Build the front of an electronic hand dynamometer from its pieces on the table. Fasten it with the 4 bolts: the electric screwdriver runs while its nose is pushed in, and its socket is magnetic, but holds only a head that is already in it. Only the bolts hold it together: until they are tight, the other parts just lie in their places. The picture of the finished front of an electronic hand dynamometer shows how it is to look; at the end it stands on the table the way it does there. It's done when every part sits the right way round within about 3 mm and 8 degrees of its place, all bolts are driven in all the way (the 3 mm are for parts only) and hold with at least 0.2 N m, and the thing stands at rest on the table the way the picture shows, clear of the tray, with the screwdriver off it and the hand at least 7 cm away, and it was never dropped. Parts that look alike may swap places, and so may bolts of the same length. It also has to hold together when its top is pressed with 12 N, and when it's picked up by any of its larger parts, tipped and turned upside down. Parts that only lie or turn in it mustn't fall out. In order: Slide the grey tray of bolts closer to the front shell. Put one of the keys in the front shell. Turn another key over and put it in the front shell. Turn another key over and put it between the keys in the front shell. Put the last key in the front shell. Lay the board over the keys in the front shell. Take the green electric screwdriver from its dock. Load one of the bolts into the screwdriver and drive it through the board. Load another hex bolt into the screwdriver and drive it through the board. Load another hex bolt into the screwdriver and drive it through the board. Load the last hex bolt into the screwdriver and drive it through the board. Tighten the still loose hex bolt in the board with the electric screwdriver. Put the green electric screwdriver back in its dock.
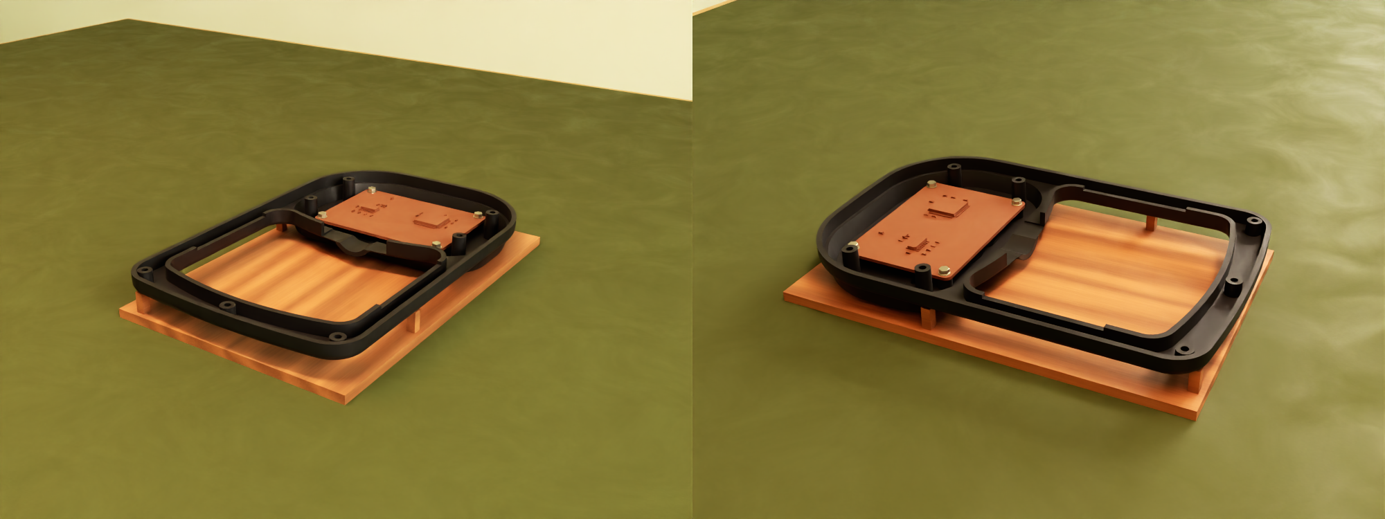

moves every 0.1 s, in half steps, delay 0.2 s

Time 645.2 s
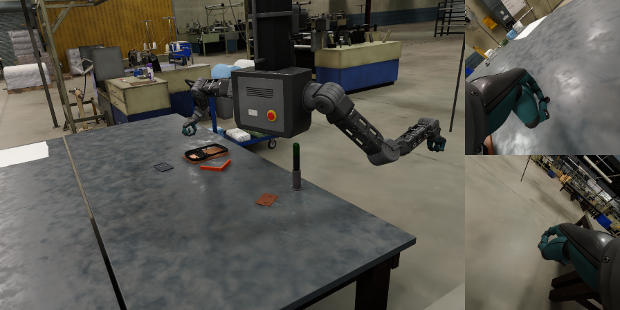C521 R743681658507600505582492556000t533578594i528610622m506540564r490538559e649643587 L415685818495600500600505507001t518465606i519444608m506455563r490457556e453591742

B516494574
B515493575
B514492573
B513493567
Lt500496498 B511493559
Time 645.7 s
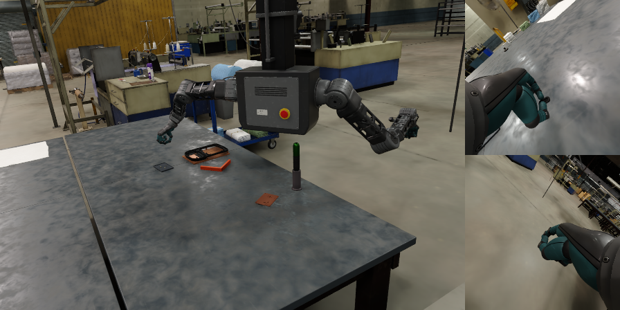C521 R735681717505600506564492577000t533578594i528610622m506540564r490538559e663643619 L375685780495600499594505534001t518465606i519444608m506455563r490457556e434591720

B508494547
B505496533
Lt500495497 B503498518
hold
hold
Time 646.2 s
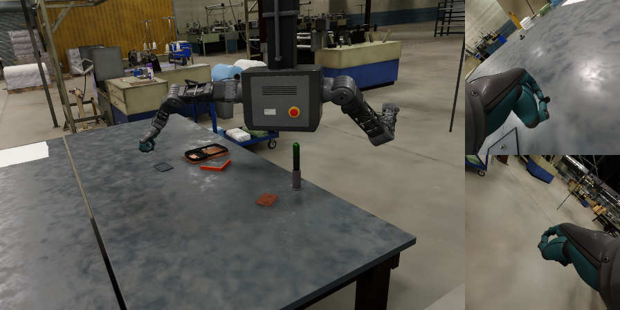C521 R722681751504600507549492587000t533578594i528610622m506540564r490538559e669643645 L357685750495600498587505550001t518465606i519444608m506455563r490457556e425591699

Lt501496498
hold
hold
Lt500496498
hold
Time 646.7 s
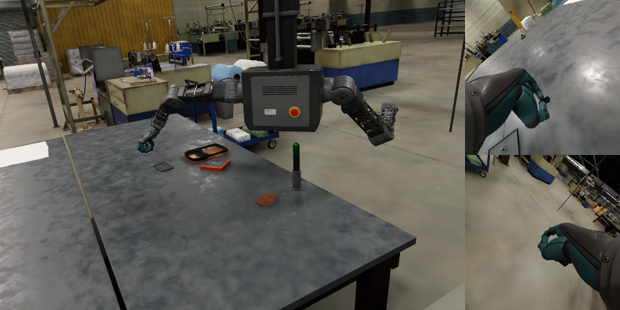C521 R722681751504600507549492587000t533578594i528610622m506540564r490538559e669643646 L356685749495600498586505550001t518465606i519444608m506455563r490457556e424591698

hold
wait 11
Li501505497
hold
hold
hold
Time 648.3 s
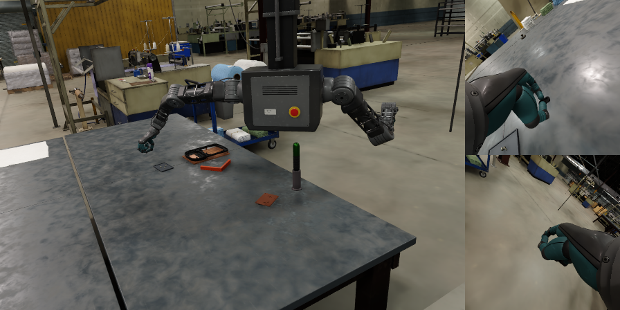C521 R722681752504600507549492587000t533578594i528610622m506540564r490538559e669643646 L356685749495600498586505550001t518465606i519444608m506455563r490457556e424591698

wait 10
L516498503498498496500
L538496506496494492500
L564498509495488488500
L582500510493486486500
L596498513493484482500
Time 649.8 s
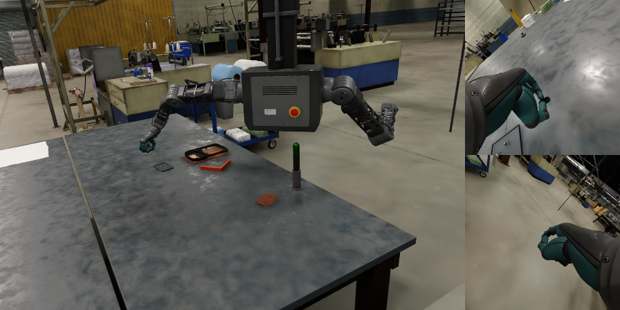C521 R722681751504600507549492587000t533578594i528610622m506540564r490538559e669643646 L359685750497600497586504551001t518465606i519444608m506455563r490457556e424590698

L600496509491484480500
L600494507491482480500
L600494505491482480500
L602496507491482480500
L604496509489484479500
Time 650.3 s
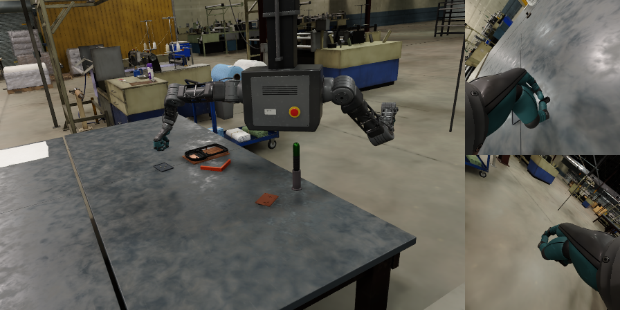C521 R722681752504600507549492587000t533578594i528610622m506540564r490538559e669643646 L384684752514599491577495563001t518465606i519444608m506455563r490457556e424589698

L602496509489484479500
L600494509491482480500
L600496507491482480500t501496498
L600498507491482480500
L588512506491484482500
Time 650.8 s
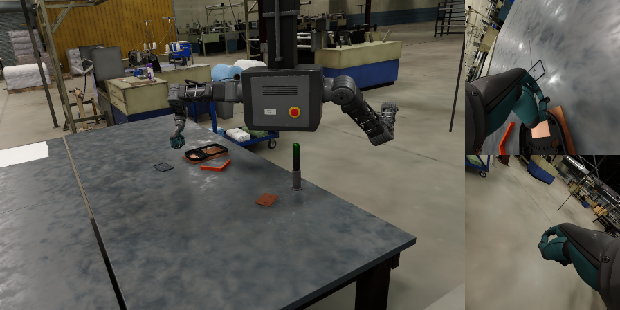C521 R722681752504600507549492587000t533578594i528610622m506540564r490538559e669643646 L412682754533594487565488575001t518465606i519444608m506455563r490457556e425590701

L572528505493488486500
L544538502496494490500e517508527
L516538501
L500524500
hold
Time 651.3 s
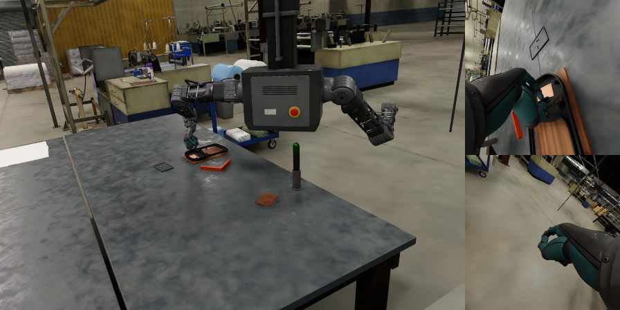C521 R722681752504600507549492587000t533578594i528610622m506540564r490538559e669643646 L433687755547587485554485583001t518465606i519444608m506455563r490457556e429592706

hold
L500500500
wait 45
L500502500
L498508500
L498514500
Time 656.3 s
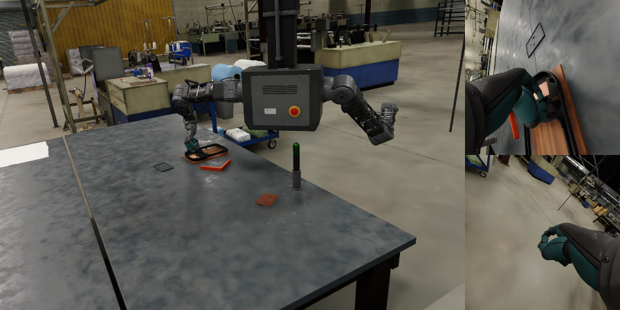C521 R722681752504600507549492587000t533578594i528610622m506540564r490538559e669643646 L433690755547587486553485583001t518465606i519444608m506455563r490457556e430593708

L498514502
L500510504
L498506504500500502500
L498504502
L498502500
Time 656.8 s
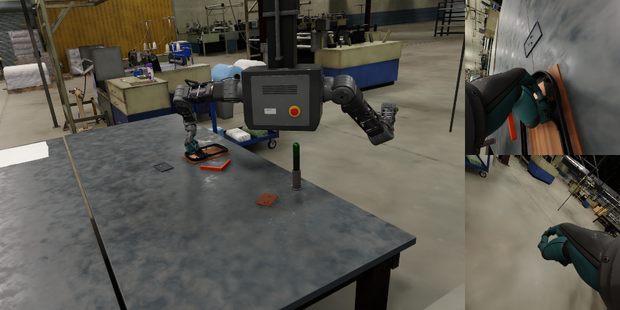C521 R722681752504600507549492587000t533578594i528610622m506540564r490538559e669643646 L432692755547587486553485583001t518465606i519444608m506455563r490457556e431594709

L498502502
L498502502
L498502502
L496502502
L496502502
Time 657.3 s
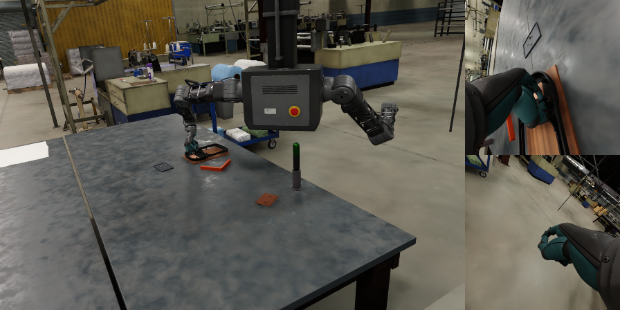C521 R722681752504600507549492587000t533578594i528610622m506540564r490538559e669643646 L432693756547587486554485583001t518465606i519444608m506455563r490457556e432595710

L496502502t500497499i500504498
L498502502m500500501r500500501
Lm500500502
Lr500501502
Lt502496498m500500502
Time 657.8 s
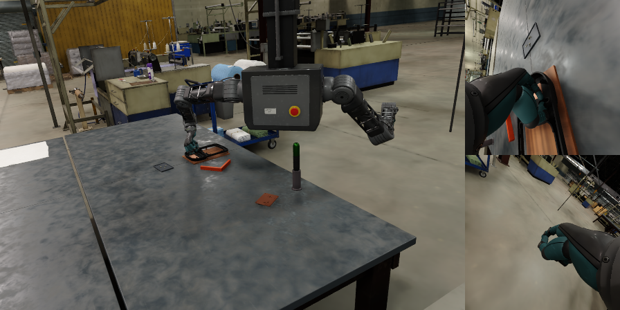C521 R722681751504600507549492587000t533578594i528610622m506540564r490538559e669643646 L431694756547587485554485583001t517465606i519444608m506455563r490457556e432595711

hold
hold
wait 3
Lt501498499i500502499
Lt500499500i500501500
Lt500502500i500498500
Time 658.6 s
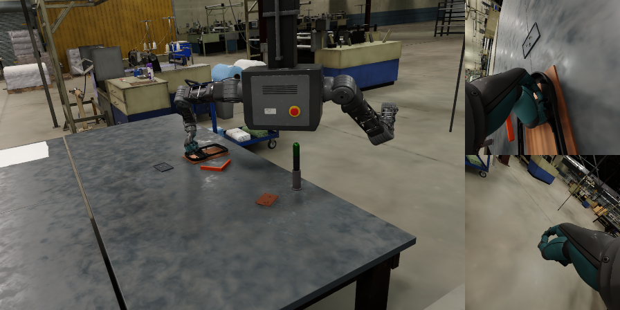C521 R722681751504600507549492587000t533578594i528610622m506540564r490538559e669643646 L431694756547587486554485583001t517465606i519444608m506456565r490458558e432595711

Lt500503500i500497500
hold
hold
Lt501502500
R500500502 L500500502
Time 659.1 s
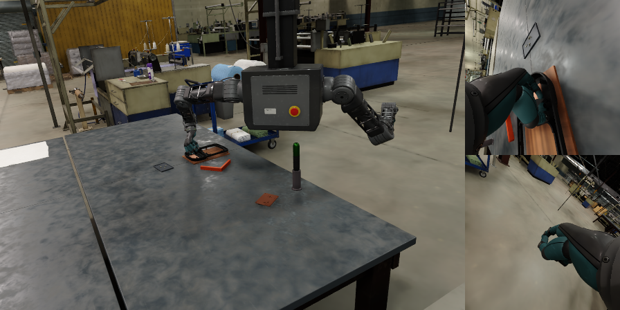C521 R722681751504600507549492587000t533578594i528610622m506540564r490538559e669643646 L431694756547587486554485583004t516467606i519441608m506455565r490458558e432595711

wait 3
Lt501502501
hold
hold
Lt502502501
L502496502
L500490502
L500486502
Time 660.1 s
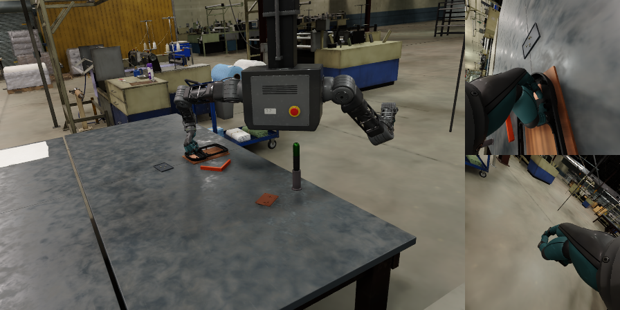C521 R721682752504600507549492587000t533578594i528610622m506540564r490538559e669643646 L431694756547587486554485583006t517469606i519441608m506455565r490458558e432595711

L498482502
L498478502
L500476500t500499499i500499500
L502484500t499497499i499498500m500501504r500501504
Lm500500506r500501505
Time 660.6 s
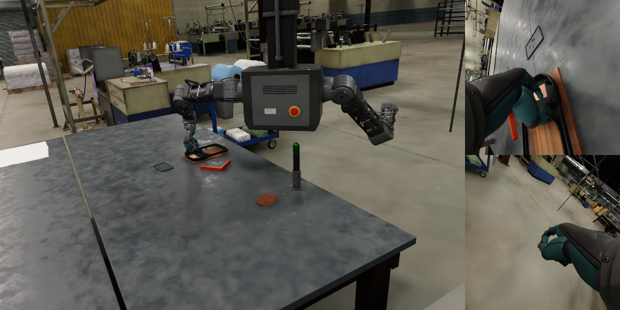C521 R721681752504600507549492587000t533578594i528610622m506540564r490538559e669643646 L431689756547587486554485583007t519470607i519441608m506455565r490458558e431594709

L500500500i500499500m500500506r500501506
Lt500499500m500500505r500501504
Lt500499500m500500502
Lm500500502r500500502
Lr500500501
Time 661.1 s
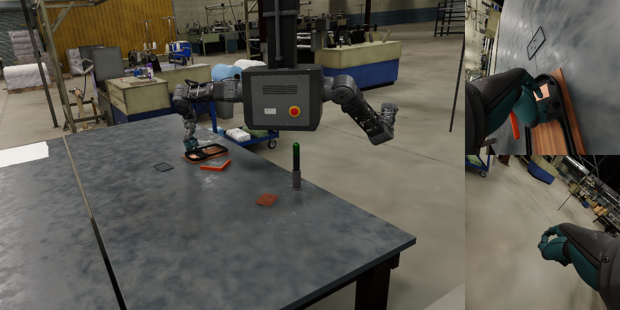C521 R722681752504600507549492587000t533578594i528610622m506540564r490538559e669643646 L431688756547587486554485583005t518467606i518439608m506456573r490460565e430593708

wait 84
L500496500
L500478498
L500458498
L500452498
L500458498
L500474498
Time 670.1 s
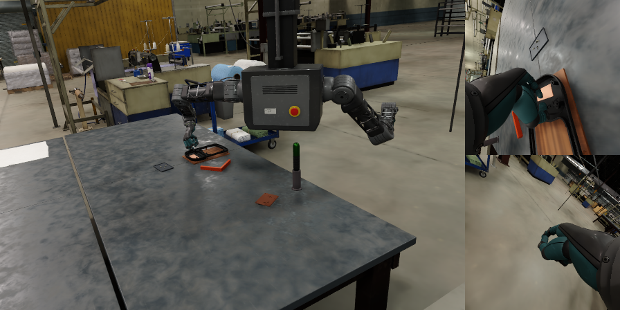C521 R722681752504600507549492587000t533578594i528610622m506540564r490538559e669643646 L431683756547587486554485583004t518467606i518439608m506456574r490460566e429591706

hold
hold
L500500500
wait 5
Lt501497500i499497503
Lt506491501i498485510m500501498r500500499
Lt512473495i503471514m500503495r500501497
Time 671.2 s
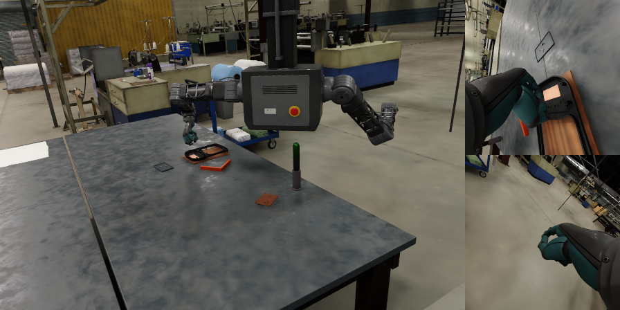C521 R722681752504600507549492587000t533578594i528610622m506540564r490538559e669643646 L431678756547587486554485583004t518467606i518439608m506456574r490460566e427589704

Lt512466492i510459509m499501494r500501496
Lt510468489m499502493r500501496
Lt505483493m499501495r500502496
Lt502491495i503494499m500502496
Lt500495497i502497499m500501498r500501498
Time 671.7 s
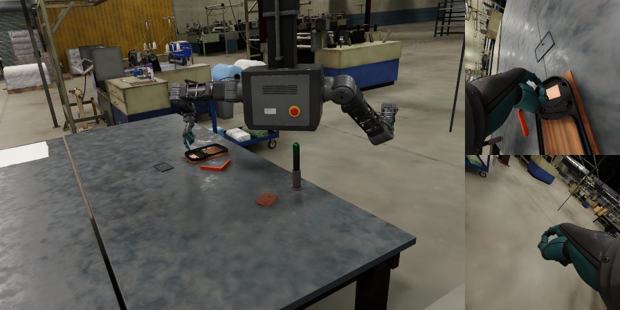C521 R722681752504600507549492587000t533578594i528610622m506540564r490538559e669643646 L431678756547587486554485583000t531433600i525396623m506458568r490461562e427589704

hold
hold
hold
hold
hold
hold
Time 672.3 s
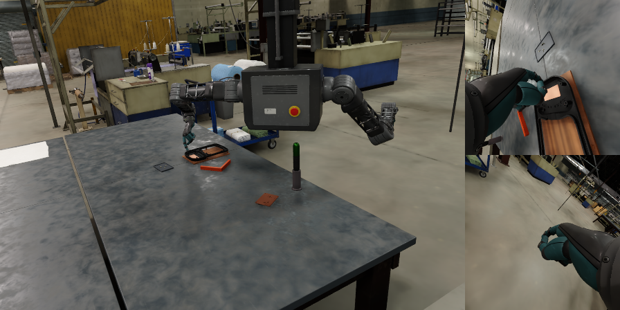C521 R722681752504600507549492587000t533578594i528610622m506540564r490538559e669643646 L431678756547587486554485583000t533422595i529390621m505460564r490462559e427589704

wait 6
L500500500500502500500
L500502498502506502500
L502504498504512504500
L504506494508520508500
L506506494509526512500
L508508492511530515500
L508510492511532515500
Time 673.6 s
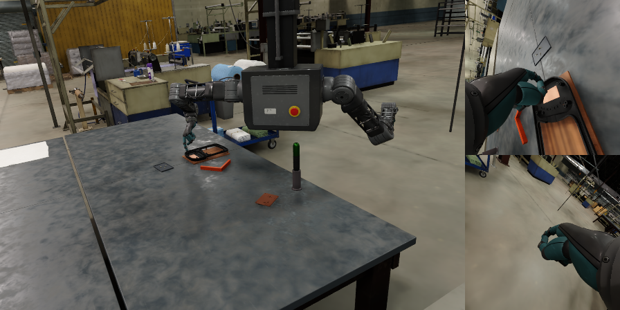C521 R722681752504600507549492587000t533578594i528610622m506540564r490538559e669643646 L432679755541590484563485576000t533422595i529390621m505460564r490462559e426589702

L506510490511532515500
L506508490511532515500
L506508490509532514500
L508508490509530514500
L508508490511530515500
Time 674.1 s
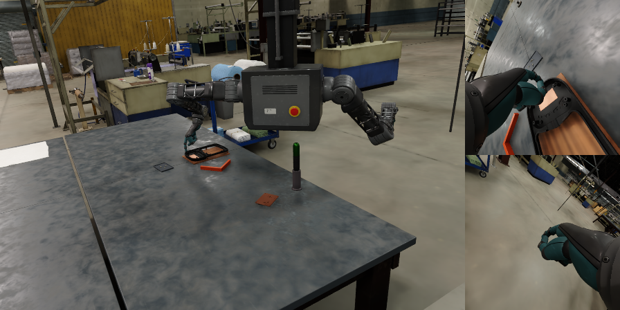C521 R722681752504600507549492587000t533578594i528610622m506540564r490538559e669643646 L433681753524596484584488553000t533422595i529390621m505460564r490462559e424588697

L508510490511532515500e491504480
L506510490511532515500
L506510490511532515500
L508508490511530515500
L508510490511530515500
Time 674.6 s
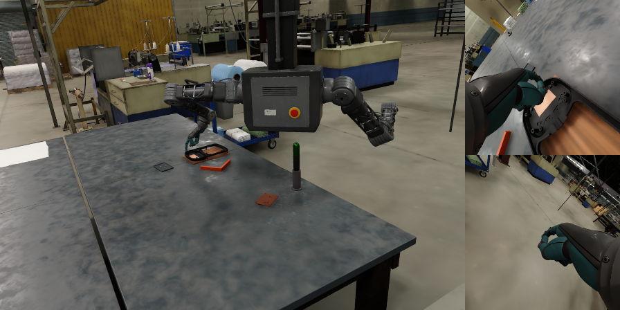C521 R721682752504600507549492587000t533578594i528610622m506540564r490538559e669644646 L434683750507599489596496526000t533422595i529390621m505460564r490462559e422588693

L508510490509530512500
L506508490510528510500
L504506492508520508500
L502504496506514506500
hold
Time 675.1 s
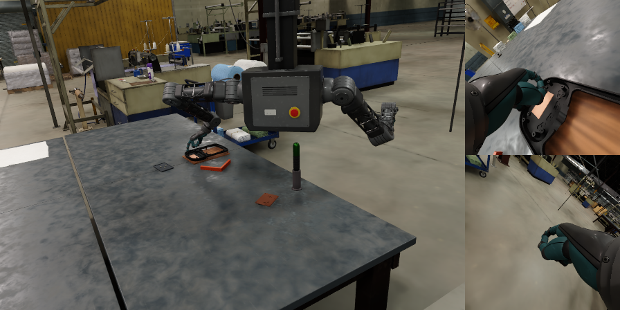C521 R722681752504600507549492587000t533578594i528610622m506540564r490538559e669644646 L435686748494600498600506500000t533422595i529390621m505460564r490462559e421587690

hold
hold
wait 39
L504500500500500502500
L516504503
L532510506
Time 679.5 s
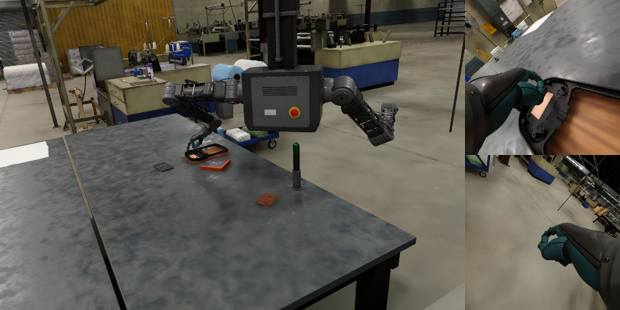C521 R722681752504600507549492587000t533578594i528610622m506540564r490538559e669644646 L436686748492600500600508496000t533422595i529390621m505460564r490462559e421587689

L538512508
L540514510
L540514510
L538514508
L526512505
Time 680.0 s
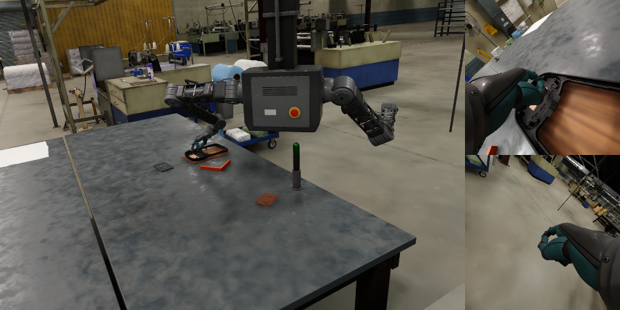C521 R722681752504600507549492587000t533578594i528610622m506540564r490538559e669644646 L443688750491600500600509496000t533422595i529390621m505460564r490462559e423589695

L514510503
L504508502
L502508502
L500506500
hold
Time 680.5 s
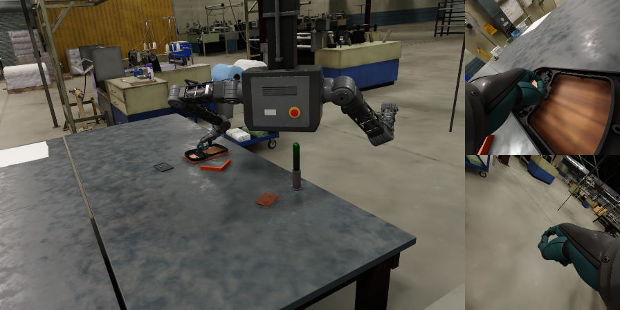C521 R722681752504600507549492587000t533578594i528610622m506540564r490538559e669644646 L449691751491600500600509496000t533422595i529390621m505460564r490462559e425592700

L498502500
L500502500
L500504500
hold
L500502500
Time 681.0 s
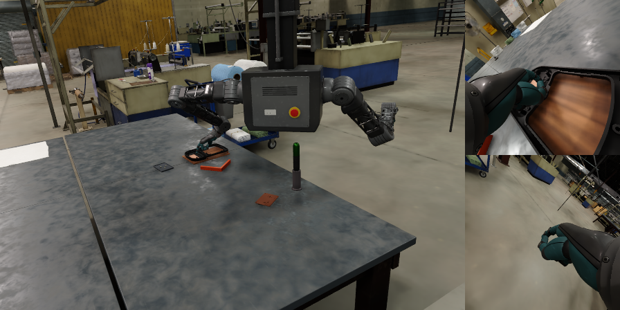C521 R722681752504600507549492587000t533578594i528610622m506540564r490538559e669644646 L449692751491600500600509496000t533422595i529390621m505460564r490462559e426593701

L500502500
hold
L500498500
L500490500
L496482500
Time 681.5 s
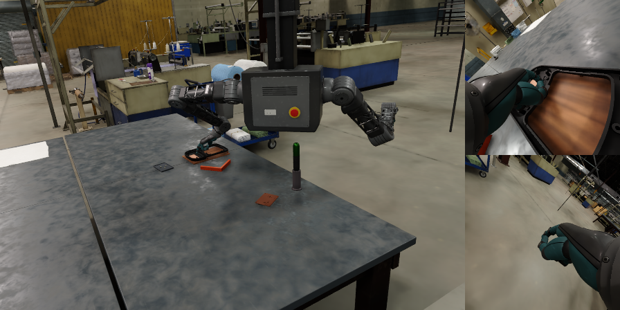C521 R722681752504600507549492587000t533578594i528610622m506540564r490538559e669644646 L449693751491600500600509496000t533422595i529390621m505460564r490462559e426593701

L482480497
L466482492
L454486490
L448486490
L452486490
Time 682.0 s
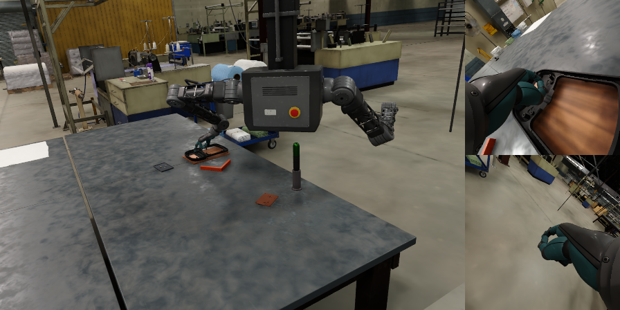C521 R722681752504600507549492587000t533578594i528610622m506540564r490538559e669644646 L445689750491600500600509496000t533422595i529390621m505460564r490462559e424590697

L464488492
L480494495
hold
hold
hold
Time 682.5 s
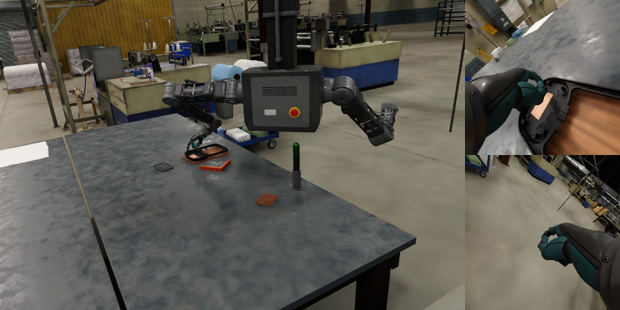C521 R721682752504600507549492587000t533578594i528610622m506540564r490538559e669644646 L435686748491600500600509496000t533422595i529390621m505460564r490462559e421586689

hold
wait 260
L500494500
L502482500
L502476500
L500476500
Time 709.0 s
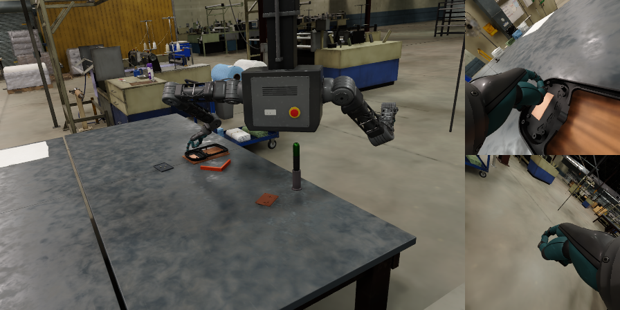C521 R722681752504600507549492587000t533578594i528610622m506540564r490538559e669644646 L435685748491600500600509496000t533422595i529390621m505460564r490462559e421586689

L498484500
L500492500
hold
hold
hold
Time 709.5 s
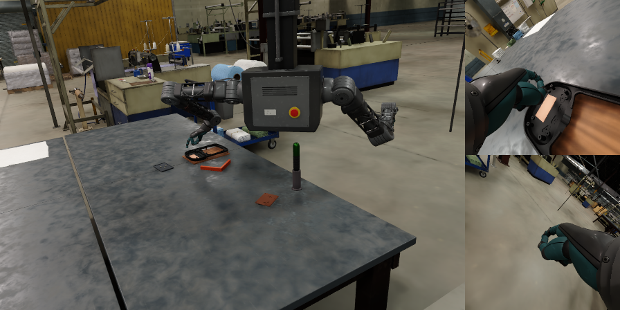C521 R722681752504600507549492587000t533578594i528610622m506540564r490538559e669644646 L435681748491600500600509496000t533422595i529390621m505460564r490462559e420585687

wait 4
Rt500495507m499499503
Rt498479520i498499501m499499519r500500501
Rt491444531i496494503m499522550r500501503
Rt485423522i496496502m501554555r500502505
Rt486435508i497495502m501564536r500502506
Rt491463497i499499501
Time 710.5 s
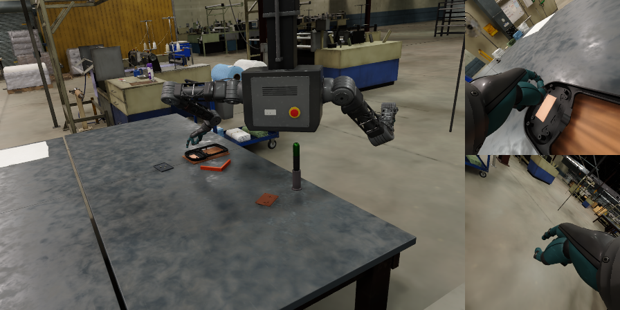C521 R722681752504600507549492587020t528542622i525606624m505548603r490538561e669644646 L435681748491600500600509496000t533422595i529390621m505460564r490462559e420585687

Rt496484497m501520500
Ri500501500
hold
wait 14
B500500503
B500499507
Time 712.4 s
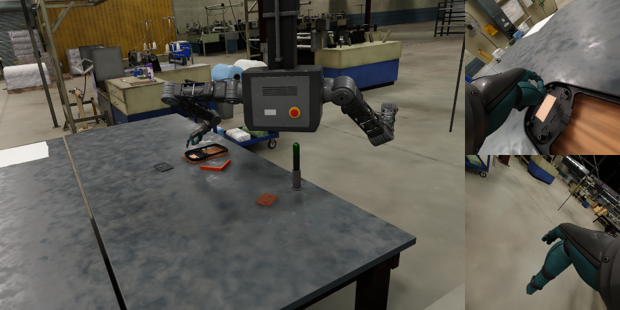C521 R722681752504600507549492587096t516488623i524605624m506606625r490540566e669644646 L435681748491600500600509496000t533422595i529390621m505460564r490462559e420585687

B500499513
B501499519
R500500500 B501499524
B502499529
B502498535
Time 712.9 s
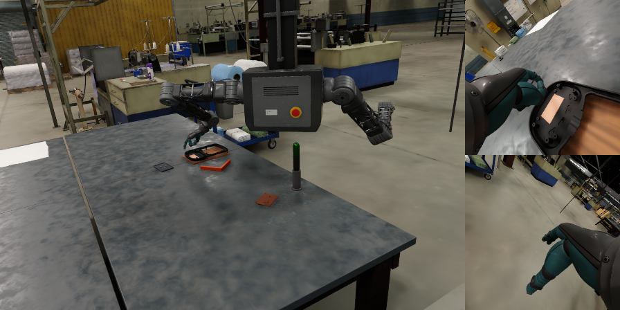C521 R718681757504600507546492588096t516488623i524605624m506606625r490540566e669644650 L432681744491600500600509499000t533422595i529390621m505460564r490462559e419585682

B502497540
B502497545
B503497549
B503497554
B503496559
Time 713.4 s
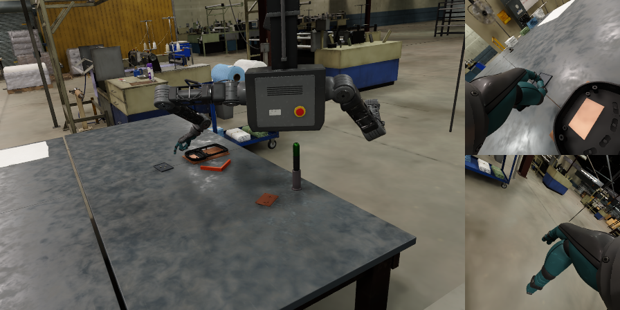C521 R702681778503600508534492594096t516488623i524605624m506606625r490540566e668644665 L420681727491600499599509512000t533422595i529390621m505460564r490462559e415585665

B503495563
R500500498 B503494567
L500500500 B503494570
B504493573
B504492576
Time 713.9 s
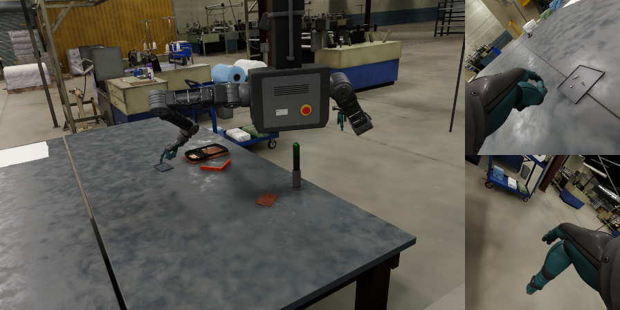C521 R666681811501600508510492599096t516488623i524605624m506606625r490540566e661644690 L405681693492600497593509536000t533422595i529390621m505460564r490462559e415585635

B503491579
B502491582
B502490584
B502490586
B501489588
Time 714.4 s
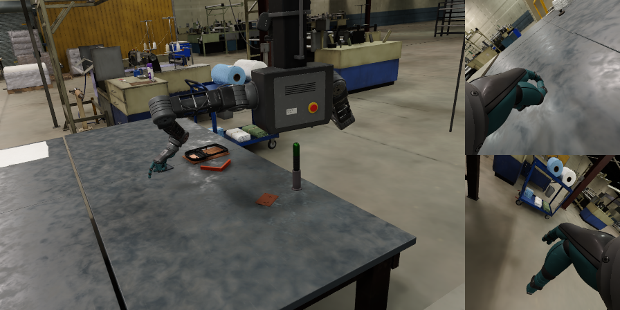C521 R617681837499600508482492598096t516488623i524605624m507606625r490540566e646644719 L400681650493600494579509561000t533422595i529390621m505460564r490462559e425585597

B500489589
B500489589
B499489589
B498488590
B497488590
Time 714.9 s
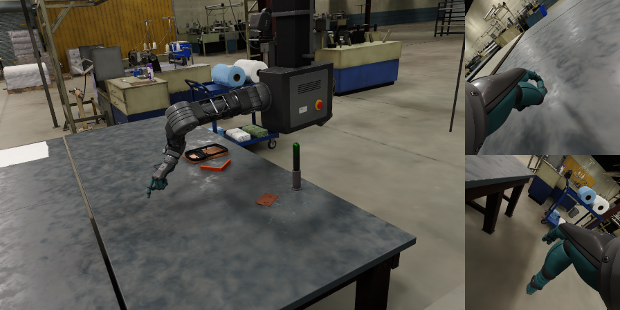C521 R557682846496600507452492587096t516488623i524605624m506606625r490540566e622644744 L410681601495600493556509583000t533422595i529390621m505460564r490462559e451585559

B497489589
B496490588
B496490587
B495491585
B495492583
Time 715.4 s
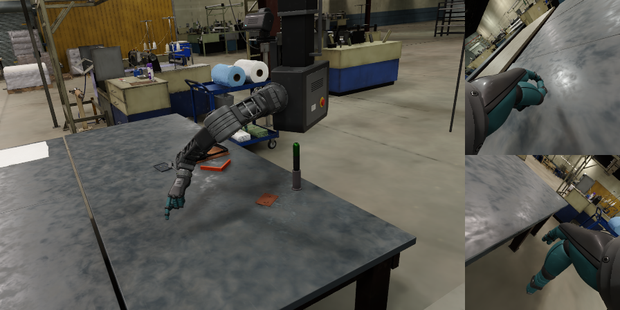C521 R497681835494600505426492567096t516488623i524605624m507606625r490540566e592644760 L437681555498600491526509596000t533422595i529390621m505460564r490462559e489585529

B495492581
B495493578
B494494575
L502500500498500500500 B494495572
B495495569
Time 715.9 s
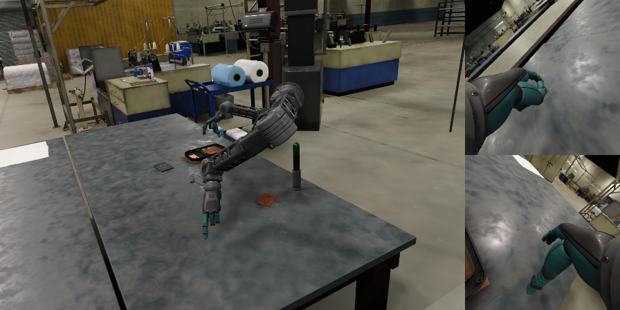C521 R450681808493600504410492543096t516488623i524605624m507606625r490540566e562644763 L474681522500600491497509600000t533422595i529390621m505460564r490462559e532585512

B496496565
B495497561
B495498557
B496497553
B497498548
